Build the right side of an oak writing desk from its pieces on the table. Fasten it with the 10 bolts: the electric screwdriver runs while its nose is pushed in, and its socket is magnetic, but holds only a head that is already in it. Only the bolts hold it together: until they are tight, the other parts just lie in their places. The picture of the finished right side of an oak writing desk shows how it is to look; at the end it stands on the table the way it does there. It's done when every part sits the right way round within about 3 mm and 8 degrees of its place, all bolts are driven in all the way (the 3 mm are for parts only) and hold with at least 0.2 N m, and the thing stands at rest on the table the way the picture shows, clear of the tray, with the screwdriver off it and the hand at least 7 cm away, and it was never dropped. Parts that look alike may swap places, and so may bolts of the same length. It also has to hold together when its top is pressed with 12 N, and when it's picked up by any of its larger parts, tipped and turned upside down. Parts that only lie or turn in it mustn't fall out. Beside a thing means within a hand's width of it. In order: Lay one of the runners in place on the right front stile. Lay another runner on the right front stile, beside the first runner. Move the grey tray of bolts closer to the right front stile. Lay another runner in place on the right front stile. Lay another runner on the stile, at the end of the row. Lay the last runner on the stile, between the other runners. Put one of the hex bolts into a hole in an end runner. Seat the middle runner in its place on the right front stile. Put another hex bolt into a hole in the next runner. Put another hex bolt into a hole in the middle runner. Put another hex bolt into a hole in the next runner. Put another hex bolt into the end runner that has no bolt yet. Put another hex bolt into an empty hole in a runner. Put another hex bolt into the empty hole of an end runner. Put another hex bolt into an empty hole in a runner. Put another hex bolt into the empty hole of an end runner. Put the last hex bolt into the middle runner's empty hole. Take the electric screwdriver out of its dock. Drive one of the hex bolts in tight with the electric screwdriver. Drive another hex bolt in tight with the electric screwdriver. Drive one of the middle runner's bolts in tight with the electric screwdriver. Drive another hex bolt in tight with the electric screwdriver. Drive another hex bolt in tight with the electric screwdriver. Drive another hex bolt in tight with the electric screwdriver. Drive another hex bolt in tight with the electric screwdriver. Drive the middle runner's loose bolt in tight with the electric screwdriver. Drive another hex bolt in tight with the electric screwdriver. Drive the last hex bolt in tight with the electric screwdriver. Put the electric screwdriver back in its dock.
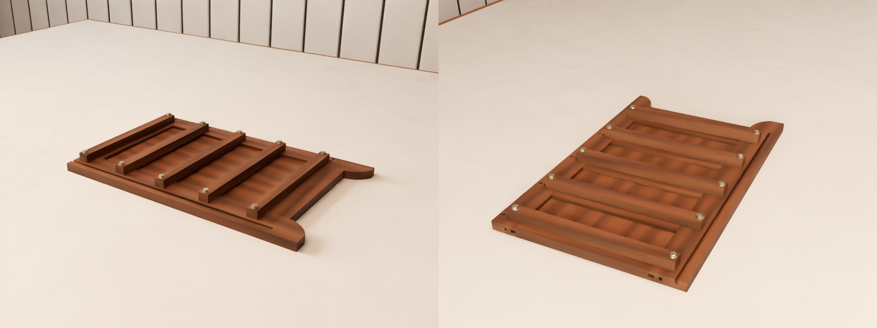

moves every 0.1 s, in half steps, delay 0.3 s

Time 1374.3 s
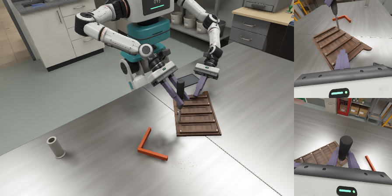C540 R528637407556563447432498426031e426570467 L550668450452557434420502559000e594615568

R498516499
hold
hold
R498516499
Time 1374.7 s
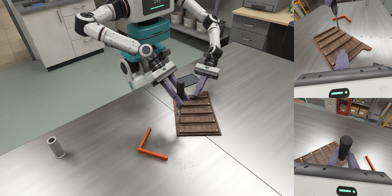C540 R528637407556563447432498426031e426570467 L550668450452558434420502559000e594615568

hold
hold
hold
R498516499
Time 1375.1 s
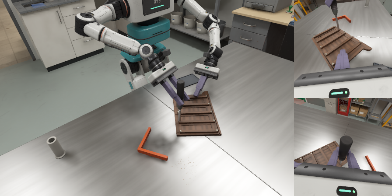C540 R528637407556563447432498426031e426570467 L550668450452558434420502560000e594615568

hold
hold
R498516499
hold
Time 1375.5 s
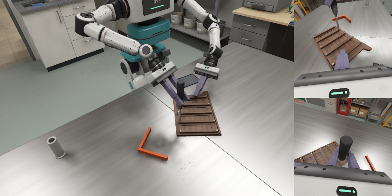C540 R528637407556563447432498426031e426570467 L550668450452558434420502560000e594615568

R498516499
hold
hold
hold
